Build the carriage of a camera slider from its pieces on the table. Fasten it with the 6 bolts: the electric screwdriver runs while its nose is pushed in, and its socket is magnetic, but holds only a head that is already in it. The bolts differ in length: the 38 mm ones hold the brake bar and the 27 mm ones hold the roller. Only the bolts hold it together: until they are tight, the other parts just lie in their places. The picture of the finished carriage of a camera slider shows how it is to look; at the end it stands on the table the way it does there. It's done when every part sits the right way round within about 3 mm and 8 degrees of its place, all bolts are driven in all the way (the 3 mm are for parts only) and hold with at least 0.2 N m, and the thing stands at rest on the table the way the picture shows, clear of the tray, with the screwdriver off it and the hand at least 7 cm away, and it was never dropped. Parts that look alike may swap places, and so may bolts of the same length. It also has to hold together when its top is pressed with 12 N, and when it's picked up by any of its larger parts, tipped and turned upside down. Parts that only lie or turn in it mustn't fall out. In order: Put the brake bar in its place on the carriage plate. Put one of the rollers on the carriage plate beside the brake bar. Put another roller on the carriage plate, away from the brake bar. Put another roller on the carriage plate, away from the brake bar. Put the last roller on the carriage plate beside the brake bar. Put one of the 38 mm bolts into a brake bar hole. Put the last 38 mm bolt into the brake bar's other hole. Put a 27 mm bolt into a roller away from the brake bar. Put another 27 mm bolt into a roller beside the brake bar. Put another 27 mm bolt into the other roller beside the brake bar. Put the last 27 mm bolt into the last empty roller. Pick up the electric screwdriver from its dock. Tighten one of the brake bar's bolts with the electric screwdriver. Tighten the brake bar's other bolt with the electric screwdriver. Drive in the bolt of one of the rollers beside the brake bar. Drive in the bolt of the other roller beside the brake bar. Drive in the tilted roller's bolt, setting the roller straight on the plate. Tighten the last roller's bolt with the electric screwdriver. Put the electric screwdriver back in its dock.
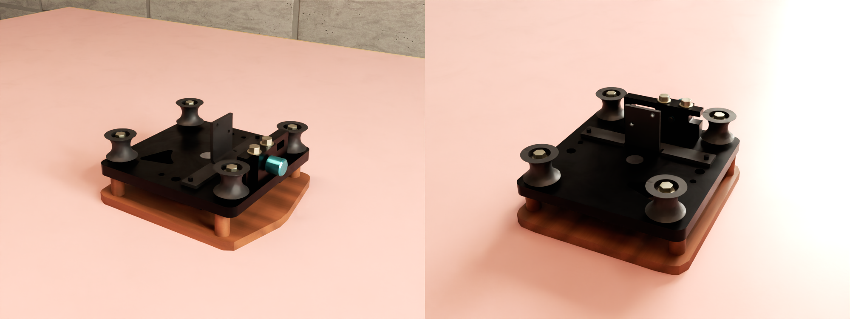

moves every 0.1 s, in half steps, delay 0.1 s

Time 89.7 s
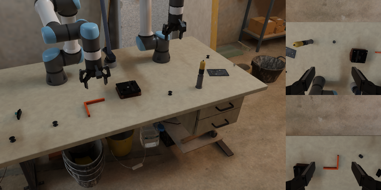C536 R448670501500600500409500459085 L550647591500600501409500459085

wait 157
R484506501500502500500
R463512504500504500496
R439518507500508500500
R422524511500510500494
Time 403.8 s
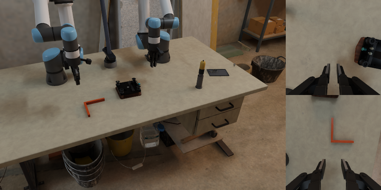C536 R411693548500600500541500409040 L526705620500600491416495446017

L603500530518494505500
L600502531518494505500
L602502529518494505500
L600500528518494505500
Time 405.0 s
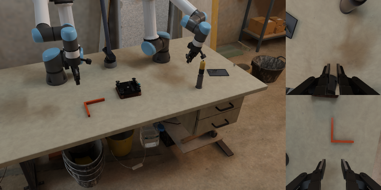C536 R411693548500600500541500409040 L590707640481594528424504435017

L600526528528494509500
L599530530529496511500
L596534530530496513500
L595538532531496514500
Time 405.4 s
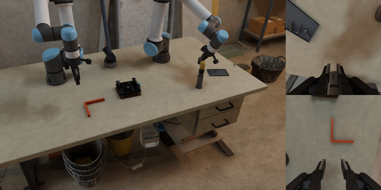C536 R411693548500600500541500409040 L614713647470583547427511433017

L595540532532496513500
L587542529531498512500
L578548525528498512500
L562552519523498509500
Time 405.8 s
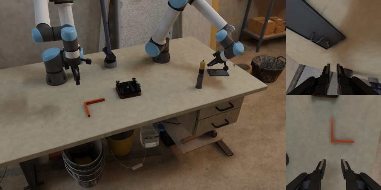C536 R411693548500600500541500409040 L631721653462569561427518434017

L538548512514500505500
L515540503506500502500
L504522498
hold
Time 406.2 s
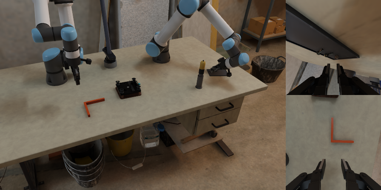C536 R411693548500600500541500409040 L638730655458562567427521435017

hold
hold
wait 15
L497502501
L497504501500498500500
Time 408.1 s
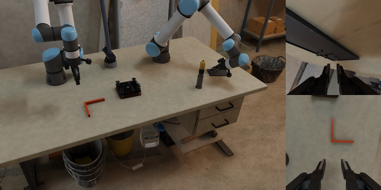C536 R411693548500600500541500409040 L638730654459562567427521435017

L496504499500494500500
L496502499500494500500
L497504498500494500500
L498504499500494500500
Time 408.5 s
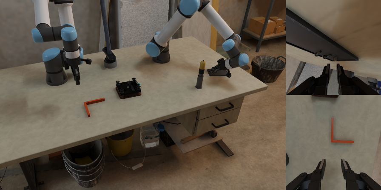C536 R411693548500600500541500409040 L637731654457562565429521433017

L497506501500494500500
L497508501
L497510501
L498508499
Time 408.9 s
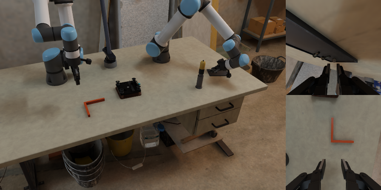C536 R411693548500600500541500409040 L636732654454562564431521430017

L498506499
L500504500
L500504500
L500504500
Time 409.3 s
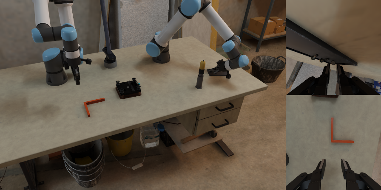C536 R411693548500600500541500409040 L636734654454562564431521430017

L500504500
L500504500
L500504500
L500500500
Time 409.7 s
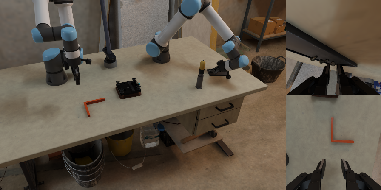C536 R411693548500600500541500409040 L636735654454562564431521430017

hold
hold
L500500500
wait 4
L503500499
L504500501500500500483
hold
hold
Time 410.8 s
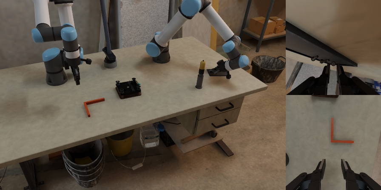C536 R411693548500600500541500409040 L636734654454562564431521430016

hold
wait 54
L497494501497500501500
L493474500
L481458496492506502500
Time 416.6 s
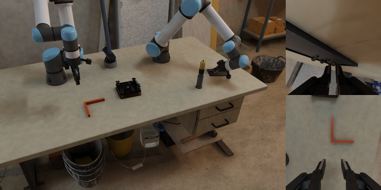C536 R411693548500600500541500409040 L636734654454562563431520430011

L451454490476516503500
L421464487465522505500
L407476484459528503500
L402486483457532502500
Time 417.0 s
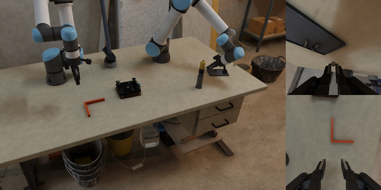C536 R411693548499600500541500409040 L623725652460573556422505437011

L405488483458534500500
L405488483458536500500
L403486482460536499500
L403486482462538495500
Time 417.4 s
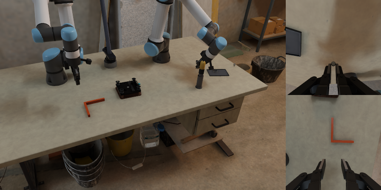C536 R411693548499600500541500409040 L605723649471586542410490458011

L400488482463540494500
L400490482465540495500
L399488476469540496500
L400486469472542498500
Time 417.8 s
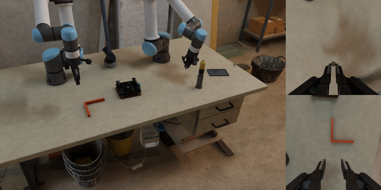C536 R411693548499600500541500409040 L583720645484596523401486490011

L403486462473542501500
L404486456476542503500
L405484451478542507500
L408484446482542509500
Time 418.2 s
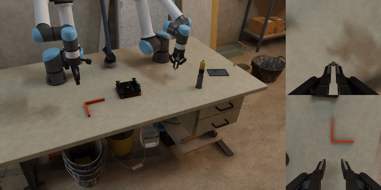C536 R411693548499600500541500409040 L561717637491599508404489525011

L413486440484542513500
L418486436484542516500
L422486434485542519500
L424486430485542521500
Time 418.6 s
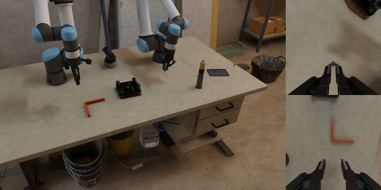C536 R411693548499600500541500409040 L542714624484599499418487555011

L426488427487542523500
L427488423485540521500
L427486423482540522500
L427484423481538521500
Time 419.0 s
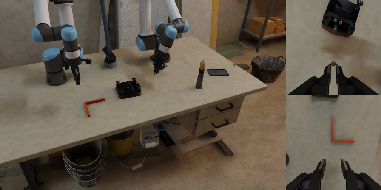C536 R411693548499600500541500409040 L525711609470595497442484580011

L427486420479538520500
L429492424479538520500
L435502428479534520500
L447516439480526518500
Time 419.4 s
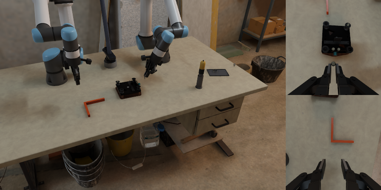C536 R411693548499600500541500409040 L509709592456589495470491595011

L469528464488514511500
L491530484494504505500
L499520494
L501508498500500500500
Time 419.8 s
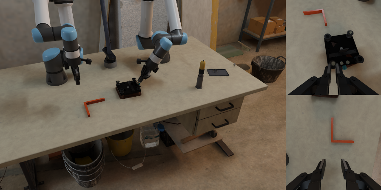C536 R411693548500600500541500409040 L501713584447585493484499599011

hold
hold
L501500498
hold
hold
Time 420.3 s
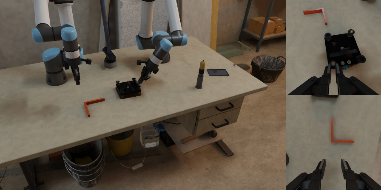C536 R411693548500600500541500409040 L501714584447585493484499599011

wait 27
L500508500
L500520500
L502518501
L502508501
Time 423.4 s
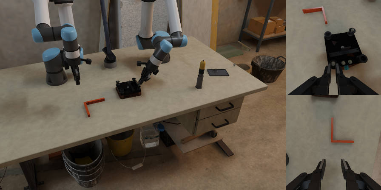C536 R411693548500600500541500409040 L502717584447585493484499599011

hold
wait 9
L498502499
L498504499
L498504499
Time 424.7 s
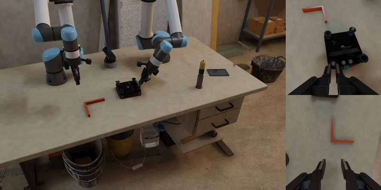C536 R411693548500600500541500409040 L502717584447585493484499599011

L499504502
L499504502
L500506500
L500500500
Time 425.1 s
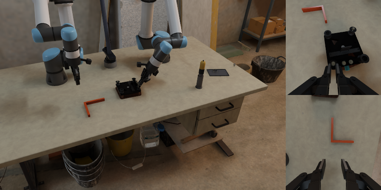C536 R411693548500600500541500409040 L501718584447585492484499599011

hold
hold
hold
hold
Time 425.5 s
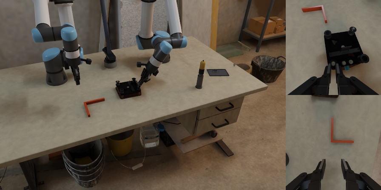C536 R411693548500600500541500409040 L501718584447585493484499599011

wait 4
L502502501
hold
L502504501
hold
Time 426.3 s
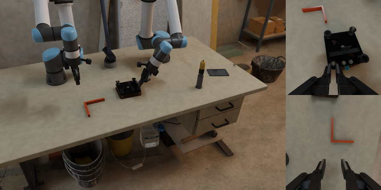C536 R411693548500600500541500409040 L501718584447585492484499599011

hold
hold
hold
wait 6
L501502498
